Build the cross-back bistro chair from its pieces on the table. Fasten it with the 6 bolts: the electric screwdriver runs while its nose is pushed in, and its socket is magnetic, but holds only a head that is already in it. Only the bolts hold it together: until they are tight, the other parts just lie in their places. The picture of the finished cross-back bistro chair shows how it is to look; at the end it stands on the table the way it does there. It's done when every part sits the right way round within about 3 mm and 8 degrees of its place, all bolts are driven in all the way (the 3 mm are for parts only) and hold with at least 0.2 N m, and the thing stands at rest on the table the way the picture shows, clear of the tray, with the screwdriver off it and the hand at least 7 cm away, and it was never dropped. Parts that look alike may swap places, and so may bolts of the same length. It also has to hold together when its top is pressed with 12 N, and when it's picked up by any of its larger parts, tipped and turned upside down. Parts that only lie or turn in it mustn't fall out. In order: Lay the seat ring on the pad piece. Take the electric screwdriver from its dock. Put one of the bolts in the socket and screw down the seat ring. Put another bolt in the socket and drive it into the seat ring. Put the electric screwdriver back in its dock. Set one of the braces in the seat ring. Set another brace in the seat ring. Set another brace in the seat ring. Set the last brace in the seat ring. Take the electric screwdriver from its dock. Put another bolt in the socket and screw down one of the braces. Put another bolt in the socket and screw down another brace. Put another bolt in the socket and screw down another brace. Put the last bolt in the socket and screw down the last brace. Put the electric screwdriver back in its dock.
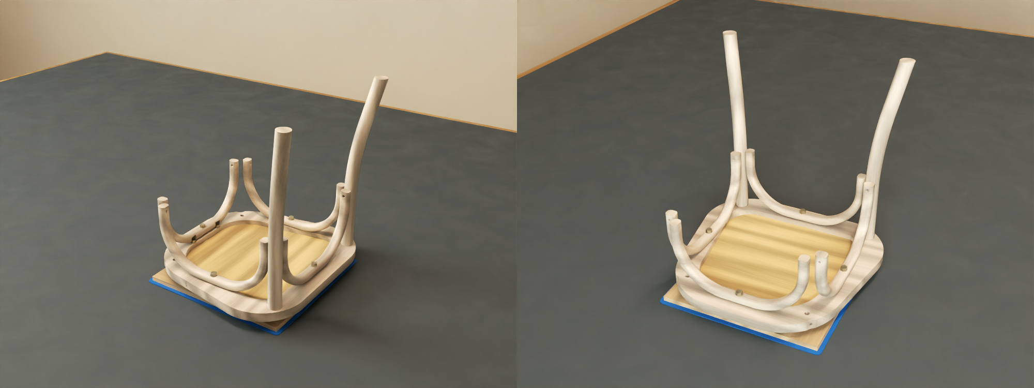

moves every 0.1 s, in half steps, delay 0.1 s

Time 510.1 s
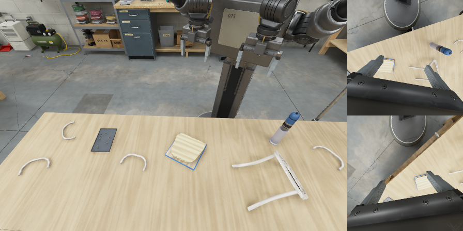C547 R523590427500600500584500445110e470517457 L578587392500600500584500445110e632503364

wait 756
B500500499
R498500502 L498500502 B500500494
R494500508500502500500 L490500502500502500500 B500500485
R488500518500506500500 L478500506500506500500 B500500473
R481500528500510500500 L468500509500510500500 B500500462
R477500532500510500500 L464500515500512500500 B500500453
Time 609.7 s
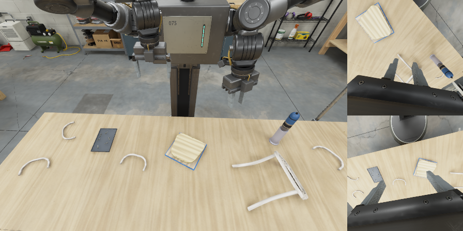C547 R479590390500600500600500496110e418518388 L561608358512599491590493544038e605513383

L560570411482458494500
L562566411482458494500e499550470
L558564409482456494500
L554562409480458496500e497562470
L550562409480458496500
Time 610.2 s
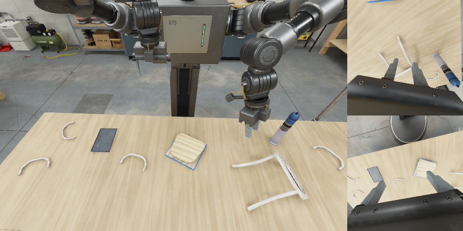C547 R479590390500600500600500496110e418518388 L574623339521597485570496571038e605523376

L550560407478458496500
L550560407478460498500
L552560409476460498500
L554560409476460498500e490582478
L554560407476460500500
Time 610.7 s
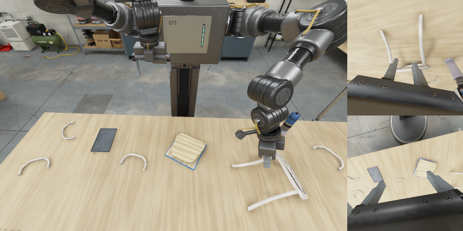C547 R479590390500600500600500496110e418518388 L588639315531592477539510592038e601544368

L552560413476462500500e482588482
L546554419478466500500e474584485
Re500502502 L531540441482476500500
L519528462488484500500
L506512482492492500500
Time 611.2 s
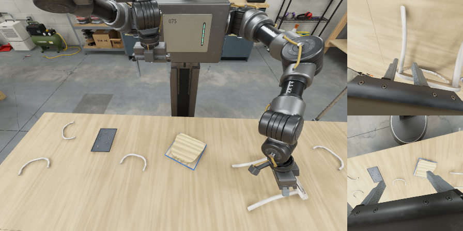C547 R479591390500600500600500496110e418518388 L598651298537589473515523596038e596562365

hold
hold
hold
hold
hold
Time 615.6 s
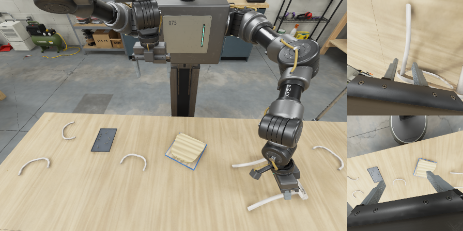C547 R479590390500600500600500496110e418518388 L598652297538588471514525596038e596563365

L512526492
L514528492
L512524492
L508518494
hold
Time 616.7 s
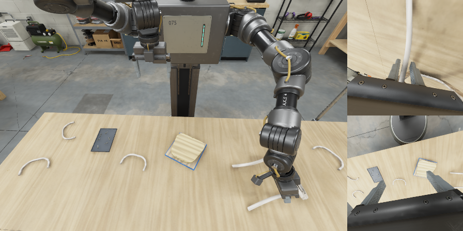C547 R479590390500600500600500496110e418518388 L601658295538588472514525596013e594569365

hold
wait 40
R500500500500502500460 L500498500
R504502500500512498460e500492506 L498492500
R510506498500528496460e500480512 L498480500
R520510496502552494460e504464522 L494460506496498504500
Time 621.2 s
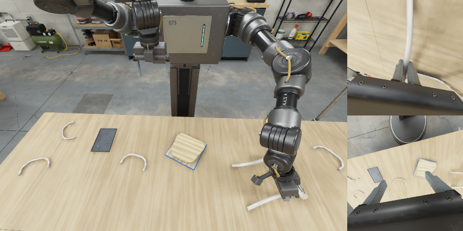C547 R480591390501600500600499491089e418516389 L601658295538588472514525596013e594568365

R528512493502574492460e507452528 L488444514492494510500
R532514491504592488463e508466522 L477428530484488518500
R534512489506600488500 L467418541477482526500
R534514489508602486500 L459416551471478535500
R534512489510598488500 L455426553469474541500
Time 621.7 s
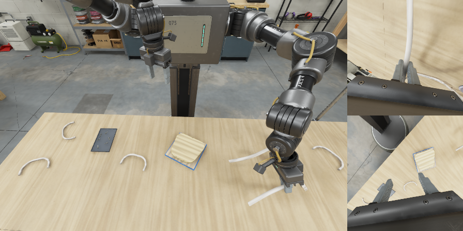C547 R487594387508600501571495429054e420512391 L596642301529588463501539592013e612553370

R534512487512600486500e502520486 L453444557467472551500
R538510487514602486500 L451464557467470557500
R538512485518604488500 L455482557469470561500
R540514487520604488500 L455492555473470563500
R536516485522602488500 L453496555477472568500
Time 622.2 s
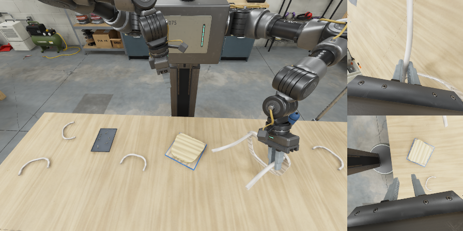C547 R496597384519598501492503400033e421518387 L584631314502581442459553574013e636555383

R534516487524602486500 L449496557479474574500
R534516489526604487500 L447496561482476578500
R536516489528602487500 L447496563486478580500
R538514491530598489500 L447500567490482582500
R536512491532594489500 L449506569492484582500e552590581
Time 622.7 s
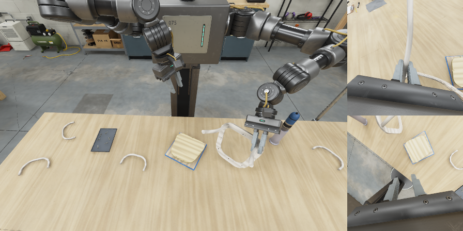C547 R504601381530595501422525443033e422527382 L572630328470563428419524554013e654572400

R534512491534594489500 L447514573496488580500
R534514489536596489500 L449520571499492572500
R536514487538598489500 L461518555499496554500
R536514489542598489500e508534482 L479516536499498536500
R536514489544598487500 L490510518500498520500
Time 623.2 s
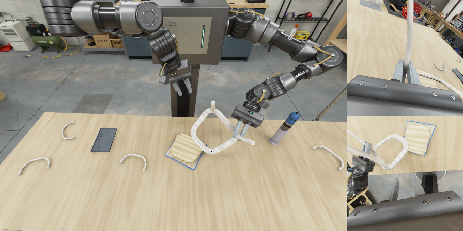C547 R513604378540592501411538525033e425536378 L560633344448538423415477547013e658591412

R536514489546596487500
R534514489548594487500
R534512489550594487500e506540490
R534514489552592489500
R538514489554590489500
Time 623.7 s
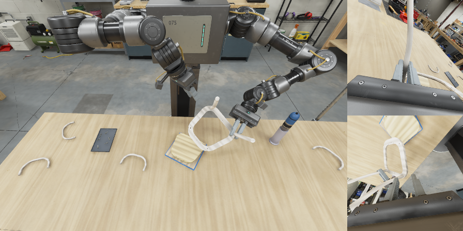C547 R522608375550587501465519592033e426545375 L560634345446535423416472546013e658592413

R540512485556590487500
R538512485558588487500
R534512485558584487500e508544492
R530512489556578489500
R530512491556574489500
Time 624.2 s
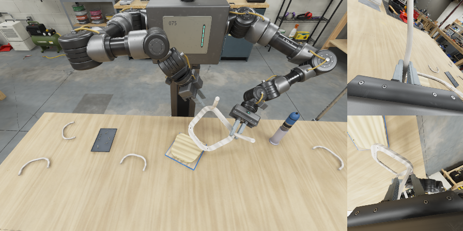C547 R531610372559581501536472589033e429556372 L560634345446535423416472546013e658592413

R530514493554568489500
R524508492542554493500
R516506494528536495500
R508500498514518496500
hold
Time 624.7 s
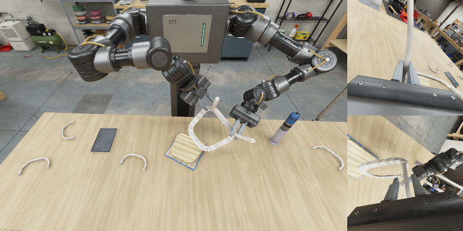C547 R537613370565576501566444550033e431564372 L560634345446535423416472546013e658592413

R500498500
hold
hold
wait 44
R504504502
R508510502
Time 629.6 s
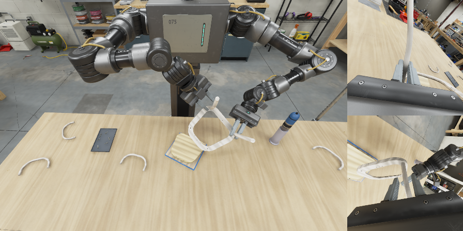C547 R537613370565576501566443548033e431565372 L560634345446535423416472546013e658592413

R514518502
R518522502500500498500
R520522504
R516518502
R512512500
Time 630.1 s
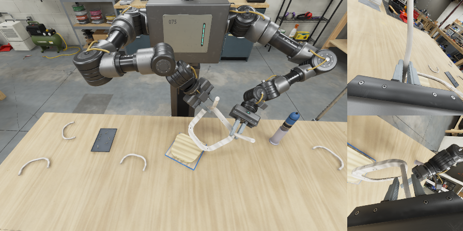C547 R541617371566575501566442548033e435569371 L560634345446535423416472546013e658592413

R508508500
R504506500
hold
R500500500
hold
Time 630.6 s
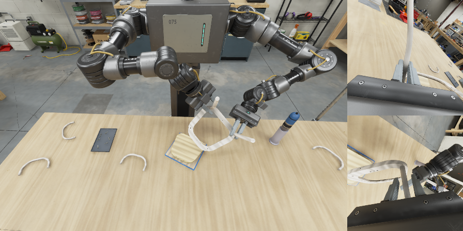C547 R543619370566575501566442548033e436570371 L560634345446535423416472546013e658592413

R500498502500500500467
hold
hold
R500500500
hold
hold
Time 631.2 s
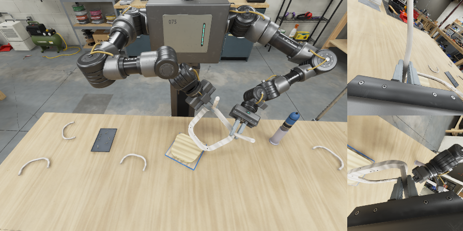C547 R543619371566576501566442548012e436570371 L560634345446535423416472546013e658592413

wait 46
L500498500498500500523
hold
hold
hold
hold
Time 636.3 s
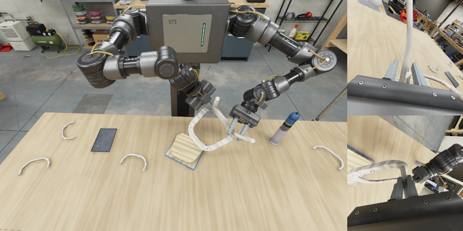C547 R543619371566575501566442548012e436570371 L560634345446534423416473547036e658592413

hold
L500502502
L504498506
L510492514
R498502502498498500500 L524480522502502498500
R494504502496498498500 L535468529506502492528
R484514504490494498500 L547454529510504486500
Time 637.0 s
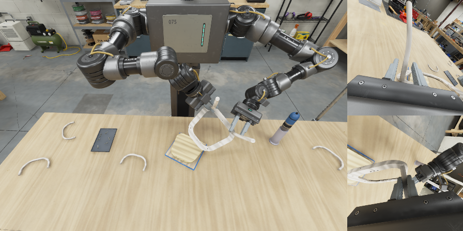C547 R542619371566575501565442549012e435570371 L564631349446536424416473547036e662587418

R470528505482490498500 L555442527512506478500
R448550507470484497500 L570438523517508470500
R432564511460478495500 L578444522521510464500
R422574514454476495500 L588464522527514459500
R422578516454476497500e407570550 L594482522533516453500
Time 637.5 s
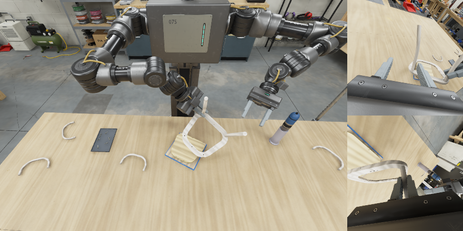C547 R530632373569572491555456572012e420581377 L580618355452559434415488551064e670566428

R424578517452476499500 L596500524535518451500
R424576517450474501500 L594508522537520451500
R428574515454478501500 L594510524539522451500
R434568511460482501500 L598504524541524451500
R450560507470486501500 L601502528543526453500e481458458
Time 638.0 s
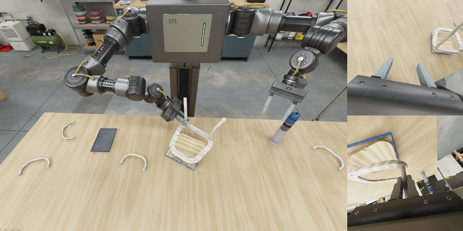C547 R512650376572566478539488591012e399599394 L604619361474589464423503564064e668557425

R470548505478490502500 L603504530543528457500e479450462
R488534504e485522526 L601502528539526465500e479444468
R496518502 L594502522535522471500e479434472
R500506500 L574500517526516477500e478438478
R500504502 L552500513518510482500e482454484
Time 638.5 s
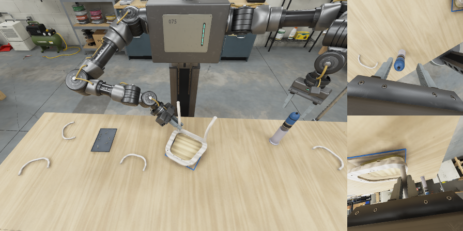C547 R508658377572564475535497594012e394604401 L626620367496600495438501579064e664544418

L528498507510506490500
hold
hold
hold
hold
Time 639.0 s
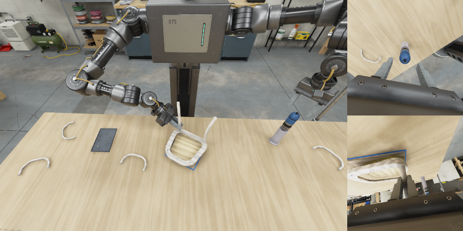C547 R508658377572564475535497594012e395605401 L630620368500600500440500580064e663541417

hold
hold
hold
hold
hold
hold
hold
hold
L500500502
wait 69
R500502498
R502508496500498498500
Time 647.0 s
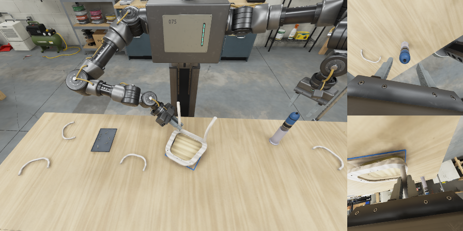C547 R508658377572564475535497594012e395605400 L630620368500600500440500580064e663542417

R502512496500496496500
R500514498502496496500
R500512500
R500510502
R504506504
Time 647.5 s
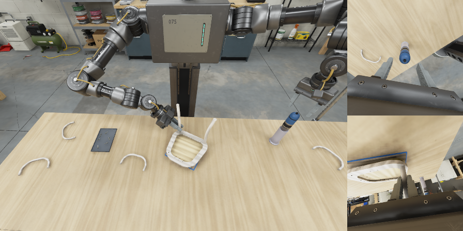C547 R508661376574563478532495594012e395607402 L630620368500600500440500580064e663542417

R506502508
R506500510
R506500512
R504500510
R504500508498500500500
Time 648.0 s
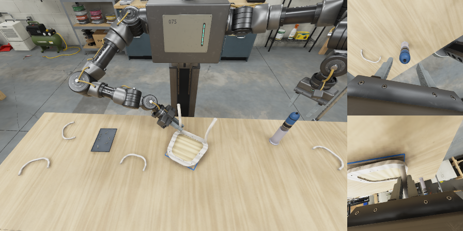C547 R510661378574563478532495594012e395608402 L630620368500600500440500580064e663542417

R504502506496500500500
R504504506496500502500
R502506504496498502500
R502506504496498502500
R500506502 L500500500
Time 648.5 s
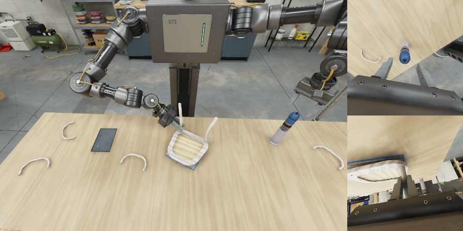C547 R510662379573563476532499595012e396609402 L630620368500600500440500580064e663541417

R500508500498500502500
R500508500
hold
hold
hold
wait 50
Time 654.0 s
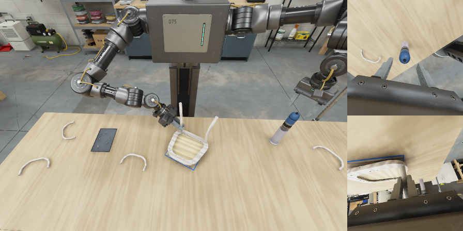C547 R510662379573564474532501595012e396609402 L630620368500600500440500580064e663541417

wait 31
R500506498
R500502498
R498498496502500498500
R496492494
R494488492502500498500
R494486490
R496488492502500498500
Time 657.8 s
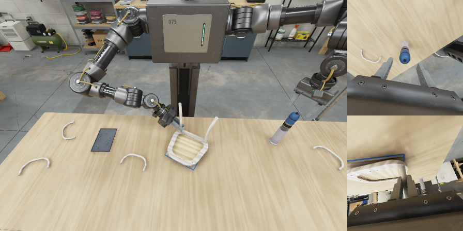C547 R510661378573564476532499595012e396608402 L630620368500600500440500580064e663541417

R496490492502500498500
R494492494502500498500
R496494496
R498496498
hold
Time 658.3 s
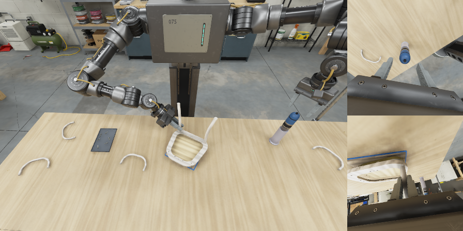C547 R509659376574563477532497595012e395606401 L630620368500600500440500580064e663541417

hold
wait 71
R500500500500500498500
R500502500502500496500
R498506500
R498508500502500498500
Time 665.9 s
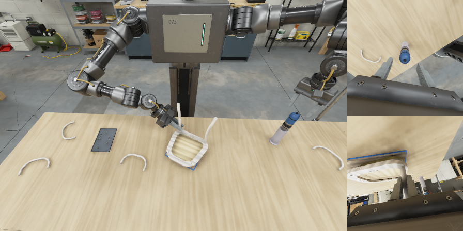C547 R509659376575562477532496595012e394606402 L630620368500600500440500580064e663541417

R500510502
R502508504
R504506506
R504502508
R506500510
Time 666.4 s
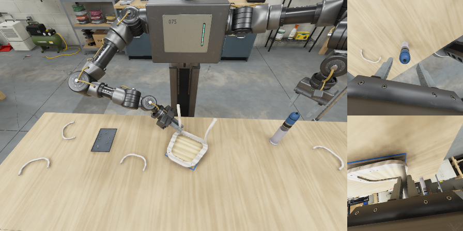C547 R509661377575563478532495595012e395608402 L630620368500600500440500580064e663541417

R506500510
R504502508
R504502506
R504504506498500500500
R504506506496500500500
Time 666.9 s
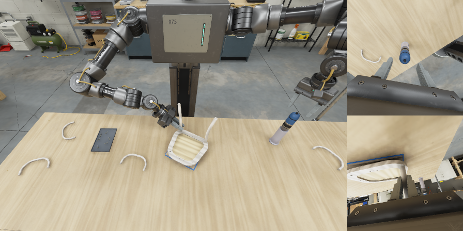C547 R510662379574563477533496594012e396609403 L630620368500600500440500580064e663541417

R502506506496498502500
R502508504
R500508502498498502500
R498510502
R498510500
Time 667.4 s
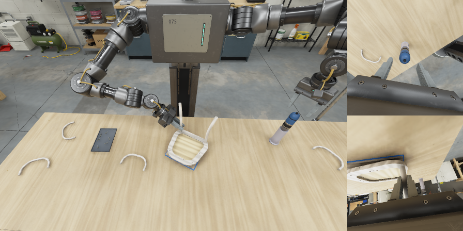C547 R510662379574563475532501595012e396610403 L630620368500600500440500580064e663541417

hold
R500510498
hold
hold
hold
hold
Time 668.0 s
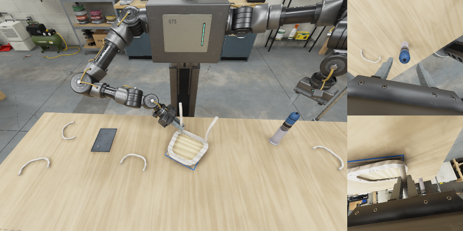C547 R510662379574563475532501595012e396610403 L630620368500600500440500580064e663542417

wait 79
R498508498
R498504498
R498500496
R496496494
R494492492
R494488490502502498500
R492486488e492484494
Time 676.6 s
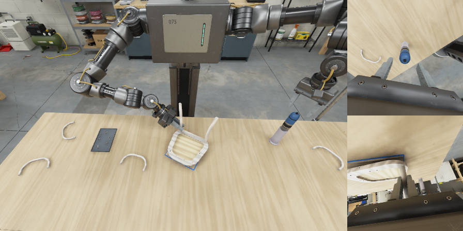C547 R510661378574563476531499595012e395608402 L630620368500600500440500580064e663541417

R492488492502500498500
R494490494502500498500
R496494496
hold
hold
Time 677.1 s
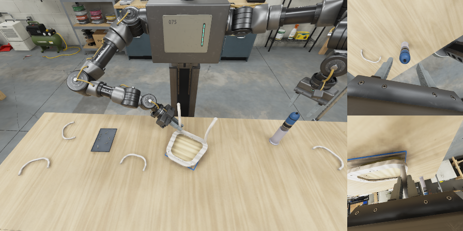C547 R508659376574563477532497595012e394606401 L630620368500600500440500580064e663542417

hold
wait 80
R500502500500500496500
R500504502
R500508502500500496500
R500510504
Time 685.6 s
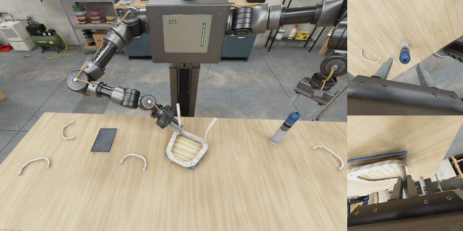C547 R508660377576561477532496595012e394607403 L630620368500600500440500580064e663542417

R502510504
R504506506500500500500
R506502508
R506500508
R506498508
